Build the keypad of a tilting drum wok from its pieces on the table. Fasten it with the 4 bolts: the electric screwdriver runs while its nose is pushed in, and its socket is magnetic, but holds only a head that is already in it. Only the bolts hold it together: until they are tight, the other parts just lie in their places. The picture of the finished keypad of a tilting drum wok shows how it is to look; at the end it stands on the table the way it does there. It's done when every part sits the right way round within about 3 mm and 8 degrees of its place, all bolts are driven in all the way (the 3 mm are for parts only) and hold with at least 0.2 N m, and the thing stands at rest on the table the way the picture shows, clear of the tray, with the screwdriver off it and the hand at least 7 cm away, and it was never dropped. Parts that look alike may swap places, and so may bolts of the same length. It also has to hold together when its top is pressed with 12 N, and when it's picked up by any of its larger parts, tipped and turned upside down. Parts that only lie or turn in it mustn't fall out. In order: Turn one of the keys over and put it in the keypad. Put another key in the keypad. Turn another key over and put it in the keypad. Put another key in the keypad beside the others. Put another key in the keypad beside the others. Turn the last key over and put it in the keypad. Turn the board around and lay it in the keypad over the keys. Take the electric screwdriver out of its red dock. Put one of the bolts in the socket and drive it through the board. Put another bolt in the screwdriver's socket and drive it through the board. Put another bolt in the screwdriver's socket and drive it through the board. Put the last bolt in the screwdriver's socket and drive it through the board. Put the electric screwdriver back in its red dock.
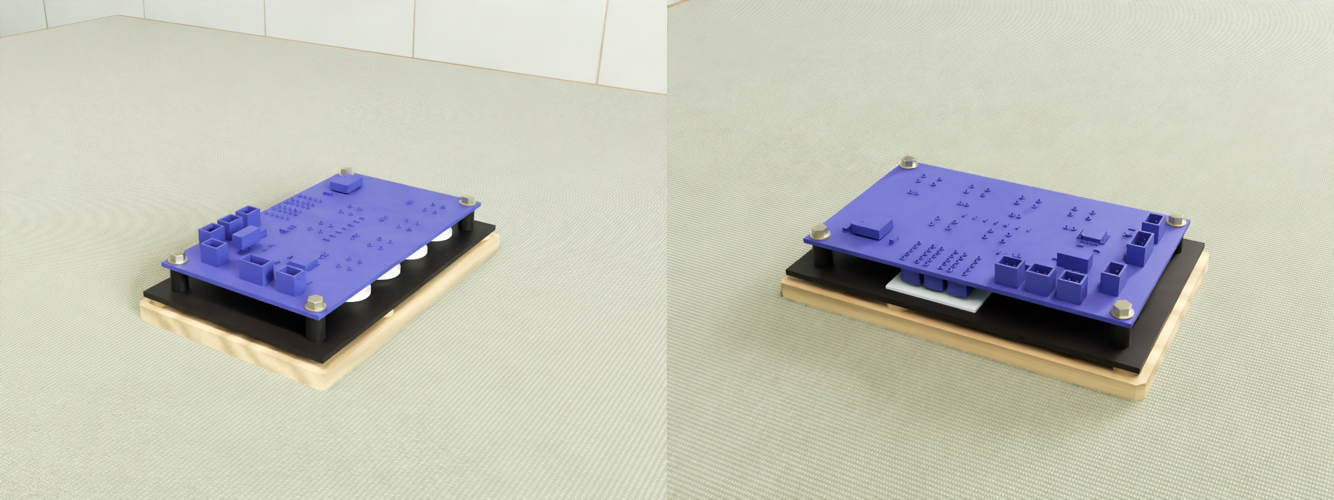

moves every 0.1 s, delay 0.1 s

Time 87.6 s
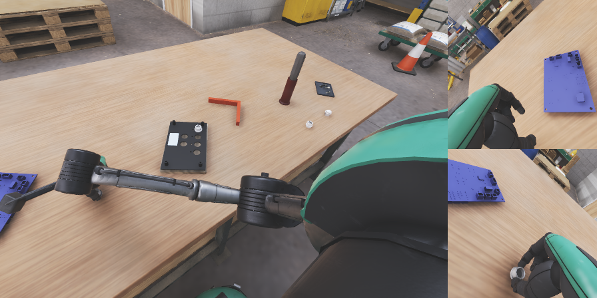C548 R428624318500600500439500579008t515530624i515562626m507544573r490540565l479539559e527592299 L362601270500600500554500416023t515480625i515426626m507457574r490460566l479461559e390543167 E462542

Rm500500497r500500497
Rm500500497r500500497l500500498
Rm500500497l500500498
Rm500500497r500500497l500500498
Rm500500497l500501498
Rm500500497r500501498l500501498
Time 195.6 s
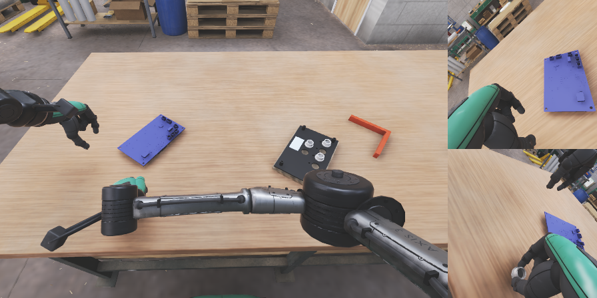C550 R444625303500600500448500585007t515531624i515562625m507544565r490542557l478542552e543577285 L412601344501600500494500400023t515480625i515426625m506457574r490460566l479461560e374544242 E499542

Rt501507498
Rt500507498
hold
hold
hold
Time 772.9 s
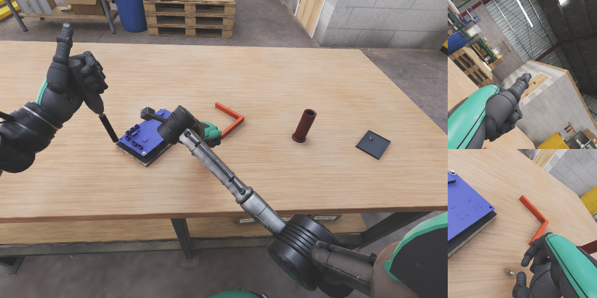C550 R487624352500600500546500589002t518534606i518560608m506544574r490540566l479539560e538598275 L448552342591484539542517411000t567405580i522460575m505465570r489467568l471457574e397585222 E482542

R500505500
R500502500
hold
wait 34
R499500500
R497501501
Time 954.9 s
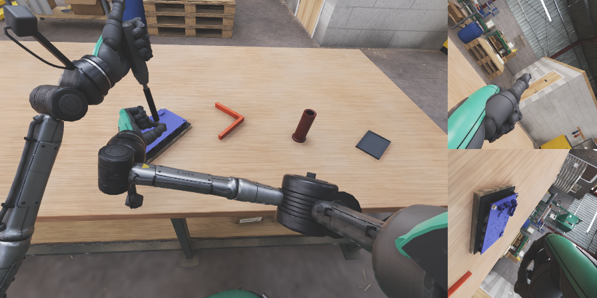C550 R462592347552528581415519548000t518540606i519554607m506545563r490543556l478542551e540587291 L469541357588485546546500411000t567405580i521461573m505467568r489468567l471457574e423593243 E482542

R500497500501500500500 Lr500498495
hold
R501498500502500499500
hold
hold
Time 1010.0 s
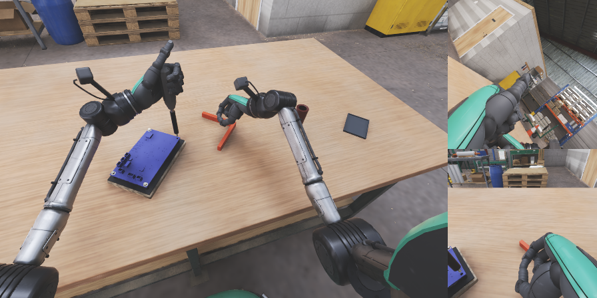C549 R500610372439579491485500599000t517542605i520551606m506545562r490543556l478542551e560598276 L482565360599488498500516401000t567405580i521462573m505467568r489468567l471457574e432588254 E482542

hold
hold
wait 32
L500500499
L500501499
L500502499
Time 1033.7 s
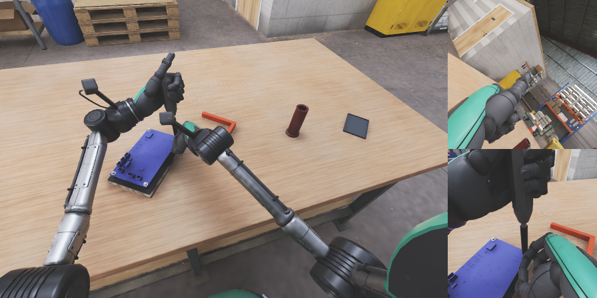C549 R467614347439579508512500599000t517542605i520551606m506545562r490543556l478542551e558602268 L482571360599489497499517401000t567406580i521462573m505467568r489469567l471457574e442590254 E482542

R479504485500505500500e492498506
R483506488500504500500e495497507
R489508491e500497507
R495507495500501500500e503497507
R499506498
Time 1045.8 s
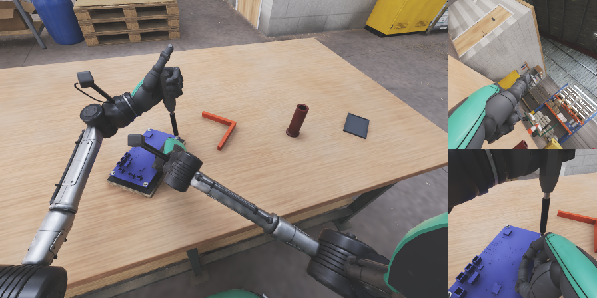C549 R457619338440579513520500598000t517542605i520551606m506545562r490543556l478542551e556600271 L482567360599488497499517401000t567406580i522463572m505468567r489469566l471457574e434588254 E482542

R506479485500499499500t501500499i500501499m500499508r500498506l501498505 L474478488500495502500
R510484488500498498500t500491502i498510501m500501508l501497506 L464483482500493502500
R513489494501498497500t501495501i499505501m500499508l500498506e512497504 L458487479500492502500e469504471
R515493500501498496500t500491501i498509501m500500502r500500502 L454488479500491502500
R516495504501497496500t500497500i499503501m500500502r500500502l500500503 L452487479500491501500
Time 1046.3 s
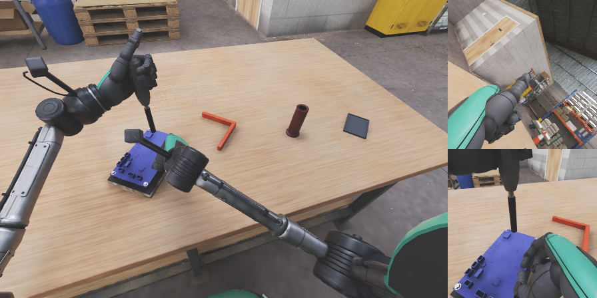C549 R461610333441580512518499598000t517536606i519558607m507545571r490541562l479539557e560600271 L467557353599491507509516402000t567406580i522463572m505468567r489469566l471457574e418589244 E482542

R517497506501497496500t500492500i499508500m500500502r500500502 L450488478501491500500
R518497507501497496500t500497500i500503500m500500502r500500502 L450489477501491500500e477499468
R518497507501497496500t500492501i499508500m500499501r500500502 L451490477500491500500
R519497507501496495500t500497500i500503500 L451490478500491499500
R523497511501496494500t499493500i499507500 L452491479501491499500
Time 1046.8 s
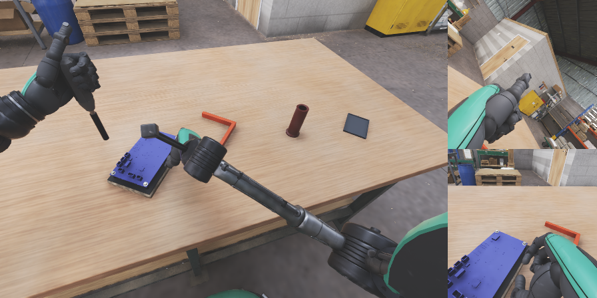C549 R470609336447584511513495599011t517529607i518565608m507544574r490541565l479539560e567598273 L442552342597491525526516405000t567406580i522463572m505468567r489469566l471457574e405589227 E482542

R529496514501495493500t499497500i499502500r500500501 L453492482501492499500
R538495517502493491500t499493500i499507500e532483511 L458492485501493498500
R545494518502491489500t498489503i498510503 L465493488501494498500
R549493520502491489500t497485511i498515512 L478495492501496499500
R549492520501491489500t499485516i499511515 L489497496
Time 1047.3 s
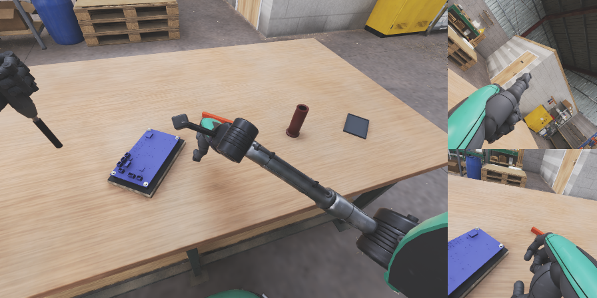C549 R488607344459591508501491600025t516519607i516575609m507543574r490540566l479539560e581591278 L419547333592488538540516410000t567406580i522463572m505468567r489469566l471457574e401588216 E482542

R549492520501490488500 L496498499r500498495
R549491520500490488500i501504505e535468506
R550492520500490489500
R551493520500490489500 L500499499
R551495519500490489500
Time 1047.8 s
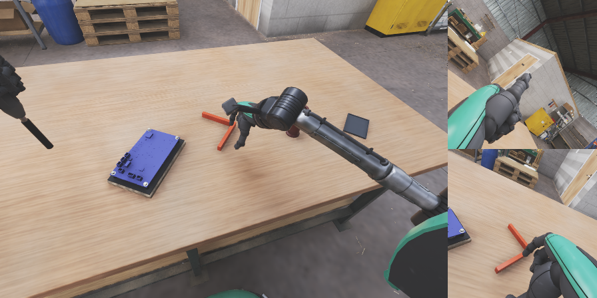C549 R514603354477597504481492598047t515504623i515589624m507543574r490540566l479539560e599576281 L416547333591487539541517410000t567405580i522463572m505468567r489469566l471457574e401588215 E482542

R550496520499490489500
R547496519499491489500 L500499500499500500500
R540496518499492491500
R528497512499494493500
R518497507499496496500
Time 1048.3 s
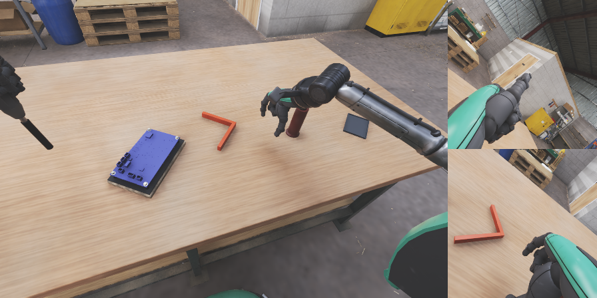C549 R539602365496600501464498593047t515504623i515590624m507543574r490540566l479539560e609562280 L416547332591487539541516410000t567406580i522463572m505468567r489469566l471457574e401588215 E482542

hold
R503499501500500499500
hold
hold
hold
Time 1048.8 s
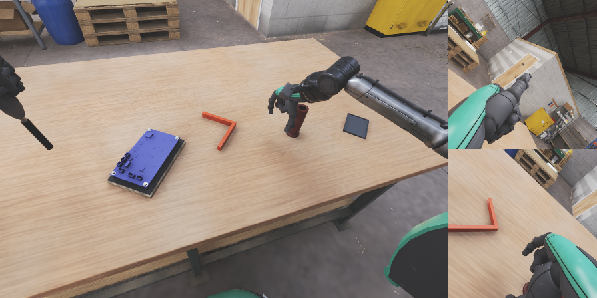C549 R544601367500600500460500592047t515504623i515590624m507543574r490540566l479539560e610560281 L416547333591487539541516410000t567405580i522463572m505468567r489469566l471457574e401588215 E482542

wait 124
R500499499
R500497500
R499495500
R499485501
R500473501
R501465500
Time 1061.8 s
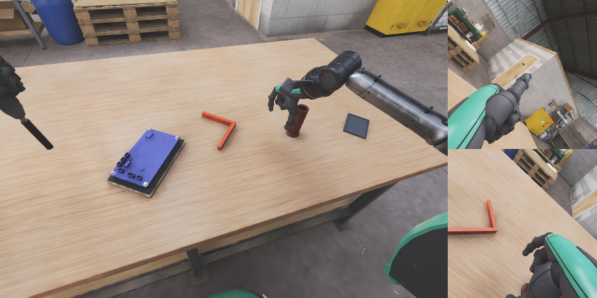C549 R544597367500600500461500592047t515504623i515590624m507543574r490540566l479539560e610560281 L416547333591487539541516410000t567405580i522463572m505468567r489469566l471457574e401588215 E482542

R500464499
R500471499
R500482500
R500493500
hold
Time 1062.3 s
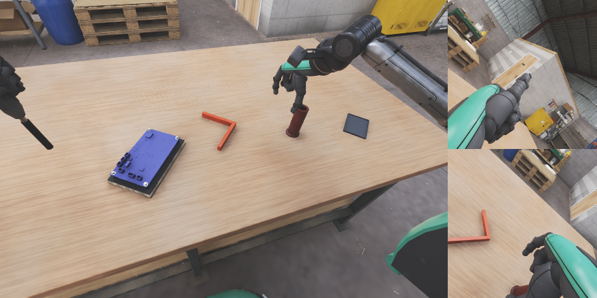C549 R544583367500600500460500592047t515504623i515590624m507543574r490540566l479539560e610556284 L416547333591487539541516410000t567406580i522463572m505468567r489469566l471457574e401588215 E482542

R500500500
hold
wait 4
B500498500
B500492500
B500484500
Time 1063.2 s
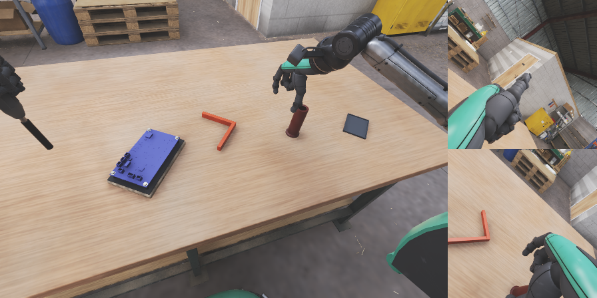C549 R544583367500600500460500592047t515504623i515590624m507543574r490540566l479539560e610557285 L416547333591487539541516410000t567405580i522463572m505468567r489469566l471457574e401588215 E482542

B500476500
B500468500
B500461500
B499454501
B499449501
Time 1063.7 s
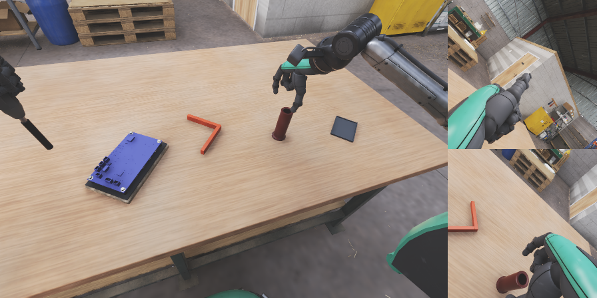C549 R553584366500600500462500592047t515504623i515590624m507543574r490540566l479539560e615558282 L424548333592487538540516410000t567406580i522463572m505468567r489469566l471457574e405589215 E482542

B500444501
B500441500
B499438500
B499437501
B500437501
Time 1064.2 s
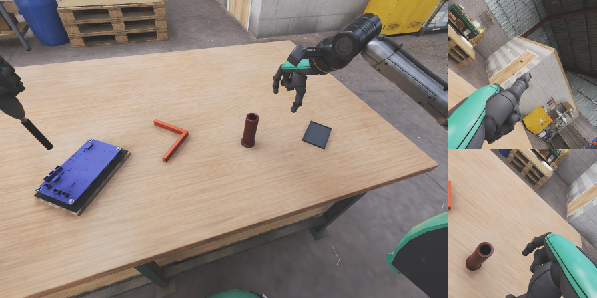C550 R547579369500600500461500592047t515504623i515590624m507543574r490540566l479539560e608553284 L418543335591487538540516410000t567405580i522463572m505468567r489469566l471457574e399584217 E482542

B500438501
B499440500
B499443500
B500447500
B500452501
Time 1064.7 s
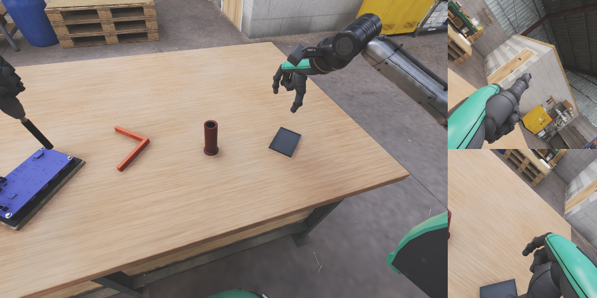C550 R550584363500600500461500592047t515504623i515590624m507543574r490540566l479539560e612557279 L421547329591487539540516410000t567406580i522463572m505468567r489469566l471457574e402588211 E482542

B500459501
B500466500
B500473500
B499480500
B500489500
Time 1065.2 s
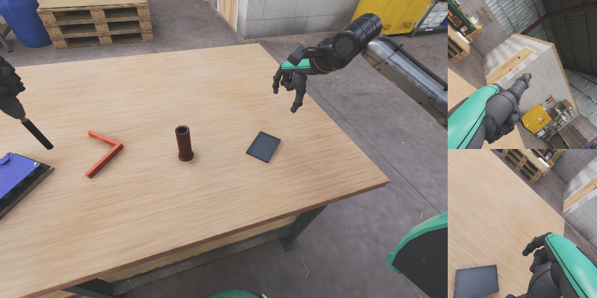C550 R550580369500600500461500592047t515504623i515590624m507543574r490540566l479539560e613554286 L421544335591487539541516410000t567405580i522463572m505468567r489469566l471457574e404585217 E482542

hold
hold
hold
hold
hold
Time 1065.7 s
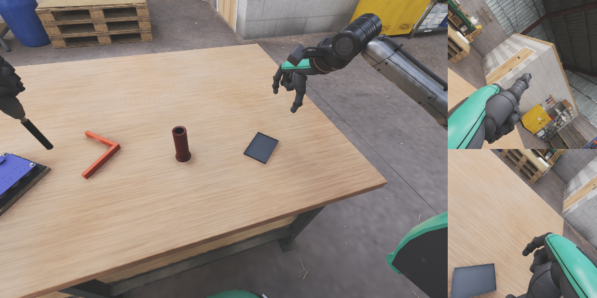C550 R546583362500600500461500592047t515504623i515590624m507543574r490540566l479539560e611557279 L417547328591487539541516410000t567405580i522463572m505468567r489469566l471457574e402588210 E482542

hold
hold
hold
hold
hold
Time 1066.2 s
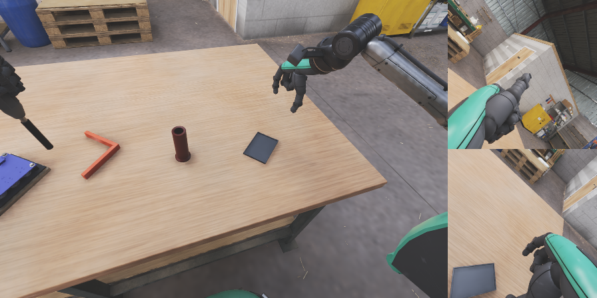C550 R549580369500600500461500592047t515504623i515590624m507543574r490540566l479539560e614554286 L421544335591487539540516410000t567406580i522463572m505468567r489469566l471457574e405585218 E482542

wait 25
L501499500
L504499501
L509498503
L520497506500499501500
L532496510500497501500
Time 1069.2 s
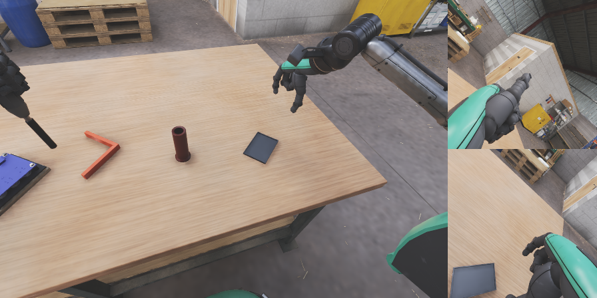C550 R549580369500600500461500592047t515504623i515590624m507543574r490540566l479539560e614554286 L423544336591487539541516410000t567405580i522463572m505468567r489469566l471457574e405585218 E482542

L542496514500497501500
L548496516499496501500
L551495517499496501500
L549495516500496501500
L543495513500497501500e501496520
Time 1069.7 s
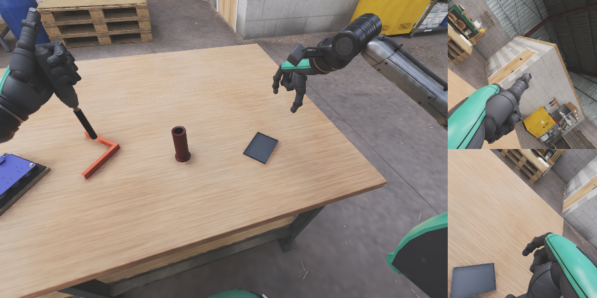C550 R542584365500600500460500592047t515504623i515590624m507543574r490540566l479539560e608558283 L440546340589488545546516413000t567405580i522463572m505468567r489469566l471457574e398587218 E482542

L537497511500498501500
L535498511500497501500
L540497513500496501500
L546496515499496501500
L550496517499496501500e559517524
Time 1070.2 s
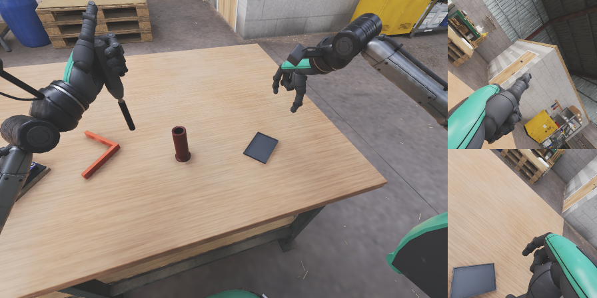C550 R549580369500600500461500592047t515504623i515590624m507543574r490540566l479539560e614554286 L467541351587488548550516415000t567405580i522463572m505468567r489469566l471457574e417590234 E482542

L550497517500496501500
L544501514500496501500i500500496
L536505510
L524508506500498500500
L513509504
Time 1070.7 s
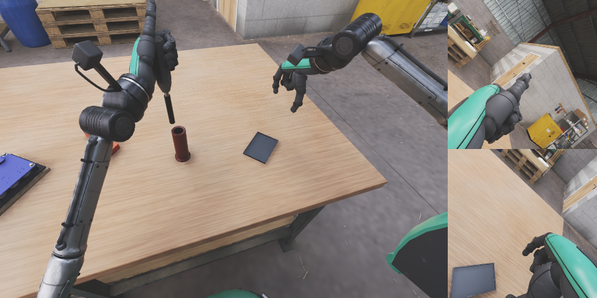C550 R542584365500600500460500592047t515504623i515590624m507543574r490540566l479539560e608558283 L483546355584488553555516418000t567405580i522463572m505468567r489470566l471457573e439600238 E482542

L504506502
hold
L500500500499500501500
hold
hold
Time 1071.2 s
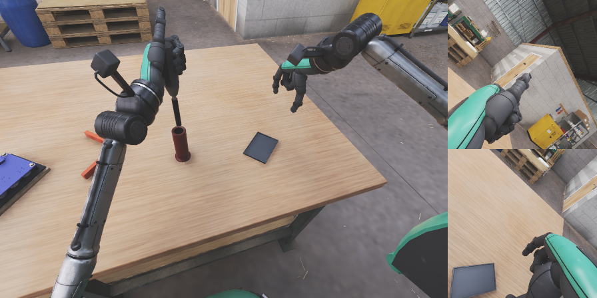C550 R549580369500600500461500592047t515504623i515590624m507543574r490540566l479539560e614554286 L492544360584488554555516418000t567405580i522463572m505468567r489470566l471457573e448596242 E482542

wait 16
L500499499
hold
L500500499
L500502499
L500504499501500501500
L499505499
L498505500
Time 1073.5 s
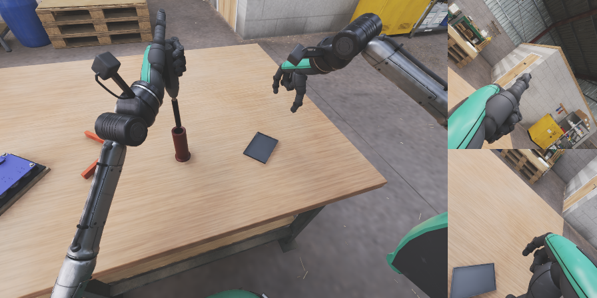C550 R542584365500600500460500592047t515504623i515590624m507543574r490540566l479539560e608558283 L485549355583488554556516418000t567405580i522463572m505468567r489470566l471457573e442600237 E482542

L499505500
L500505499500500501500
L500505499
L500505499
L500505500
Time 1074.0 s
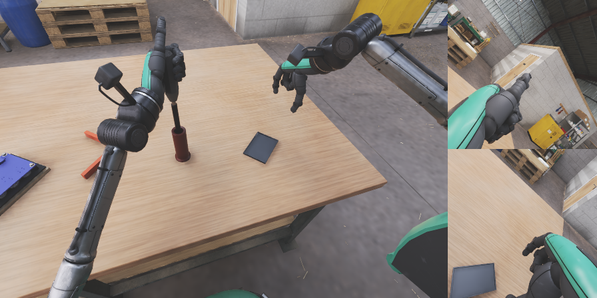C550 R542584365500600500460500592047t515504623i515590624m507543574r490540566l479539560e608558283 L484552355583488554556517419000t567405580i522463572m505468567r489470566l471457573e441601236 E482542

L500505500
L500505499
L500505499
L500504500
L500504500
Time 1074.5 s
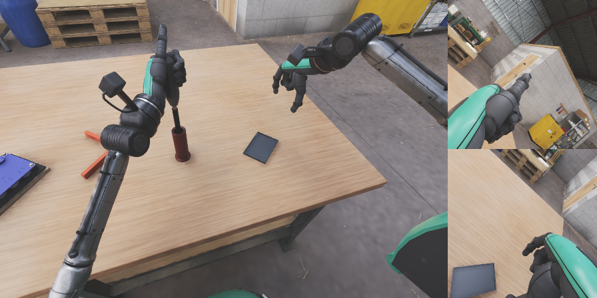C550 R542584365500600500460500592047t515504623i515590624m507543574r490540566l479539560e608558283 L484556355583488554556517419000t567405580i522463572m505468567r489470566l471457573e440601235 E482542

L500504500
L500505500
L501504499
L501503499
L500501499
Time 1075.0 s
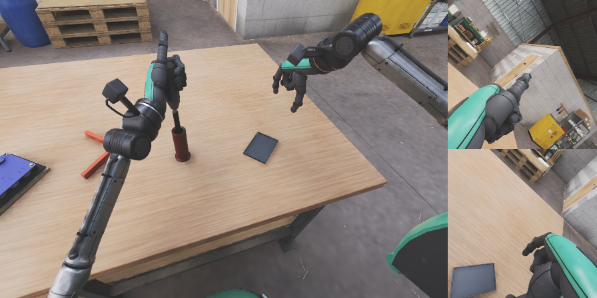C550 R542584365500600500460500592047t515504623i515590624m507543574r490540566l479539560e608558283 L484558355583488554556517419000t567405580i522463572m505468567r489470566l471457573e439601234 E482542

hold
hold
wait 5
L500500499
L500503499
L500508499
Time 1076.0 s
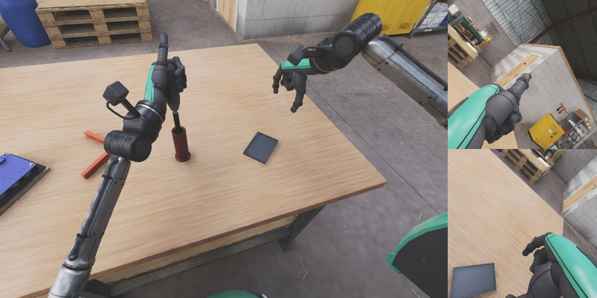C550 R542584365500600500460500592047t515504623i515590624m507543574r490540566l479539560e608558283 L484559355583488554556517419000t567405580i522463572m505468567r489470566l471457573e439601234 E482542

L500516499
L500524499
L500529500
L500529501
L499525501
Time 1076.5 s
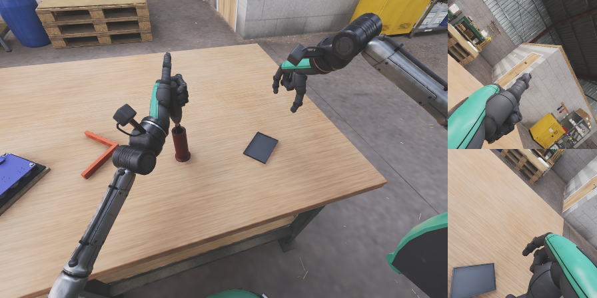C550 R542584365500600500460500592047t515504623i515590624m507543574r490540566l479539560e608558283 L484570355583488554556517419000t567405580i522463572m505468567r489470566l471457573e436602231 E482542

L500518501
L500509501
L500503500
hold
hold
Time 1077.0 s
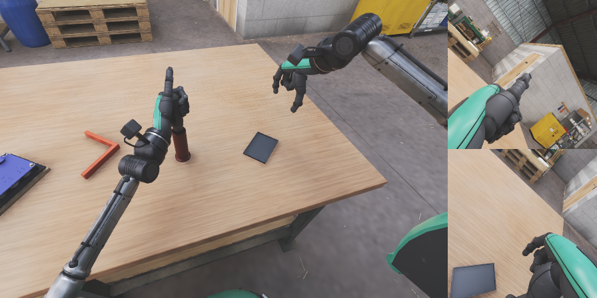C550 R542584365500600500460500592047t515504623i515590624m507543574r490540566l479539560e608558283 L484577356583488554556517419000t567405580i522463572m505468567r489470566l471457573e433601231 E482542

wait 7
L500501500
L500503500
L500504499
L500504499
L501505499
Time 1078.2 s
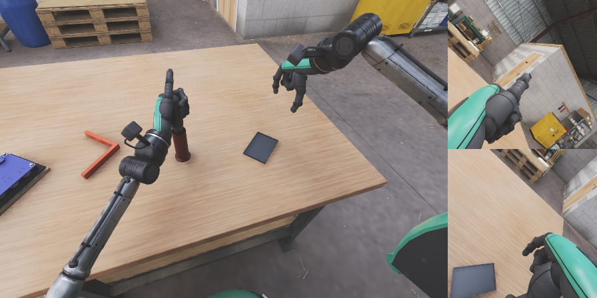C550 R542584365500600500460500592047t515504623i515590624m507543574r490540566l479539560e608558283 L484579356583488554556517419000t567405580i522463572m505468567r489470566l471457573e433601231 E482542

L501504499
L500503500
hold
hold
Lr499498495
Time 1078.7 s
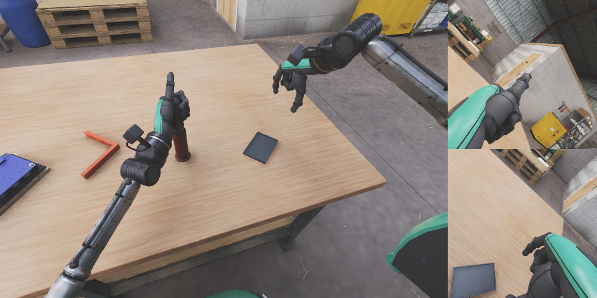C550 R542584365500600500460500592047t515504623i515590624m507543574r490540566l479539560e608558283 L484580356583489554556517419000t567406580i522463572m505468567r489470566l471457573e432601231 E482542

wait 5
Lm500499495r500499496
Li500498498m500497499r500497499l500501497
Li500493504m500489506r500491505l500499495
Li500488507m500484511r499485510l500497495
Li501489503m500483511r499485508l499496492
L499501500t497499500i501485506m500480513r499481511l499495497
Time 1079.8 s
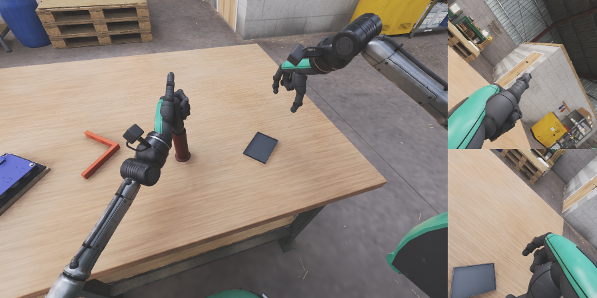C550 R542584365500600500460500592047t515504623i515590624m507543574r490540566l479539560e608558283 L484580356583489554556517419000t567405580i522458576m505461574r489464572l471455573e432601231 E482542

Li501487504m500483510r499485507l499496496
Lt497499500i501488503m500487507r499488504
Li500490504m500496506r500495505l500498498
Lt499499500i500492505m500500506r500499505l499497501
Li500495506m500502504r501502505
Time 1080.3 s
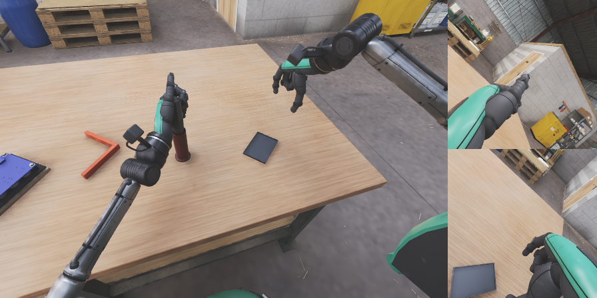C550 R542584365500600500460500592047t515504623i515590624m507543574r490540566l479539560e608558283 L484580356583489555556517419000t564404580i523440584m505439589r487443583l471450574e433601231 E482542

Li500498506m500496508r500497506l499495506
Li500501505r500496506l499495506
Li500501504r500496505l499496504
Li500500503m500497502r500497504l500499503
Li500495506m500493506r500494506l500497505
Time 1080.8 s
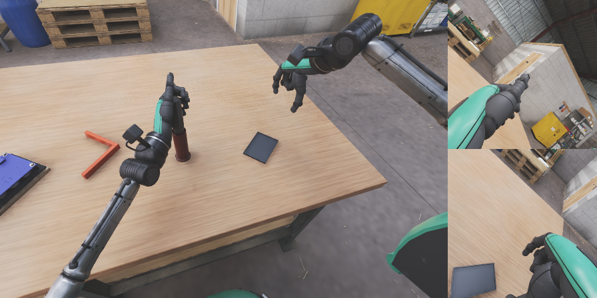C550 R549580369500600500461500592047t515504623i515590624m507543574r490540566l479539560e614554286 L491576360584489554555517418000t564404580i523436593m505436599r488440593l469443580e438597236 E482542

Lr499494506
Lt500500499m500495504
Li500496502m500496502r500496503l500498502
Li500492504m500492504r500492505l500495504
Li500493504r500493504
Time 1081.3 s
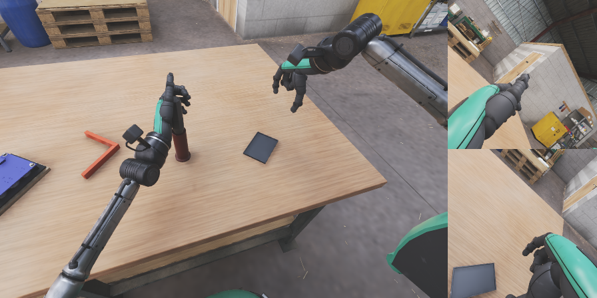C550 R549580369500600500461500592047t515504623i515590624m507543574r490540566l479539560e614554286 L491576360584489554555517418000t564404579i523431599m505428605r487433600l469440586e438597236 E482542

hold
Lt499499500i500496502m500495502r500496502l499496502
L500500500i500496502m500495502r500496502l499496502
L499500500i500496502m500495502r500496502
L496500500t500500501
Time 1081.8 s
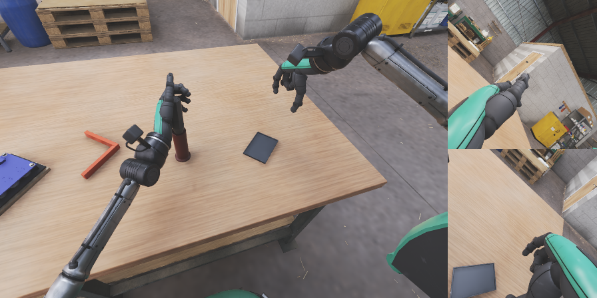C550 R549580369500600500461500592047t515504623i515590624m507543574r490540566l479539560e614554286 L491576360584489554555517418000t564404579i523422604m505418610r487424605l469433590e438597236 E482542

L493500500l500499500
L488501499
L482501498
L476500498
L472499500
